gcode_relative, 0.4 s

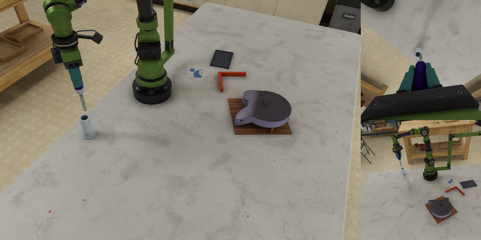R -65 -328 261, 0 -2 -100, 80 -59 2, 28. Camera 542 -841 811, -31 64 -70, 90 44 1

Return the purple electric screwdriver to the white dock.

G91 G1 X-13.3 Y-1.2 Z-68.3 A0.8 B0.0 C-2.1 S0.0
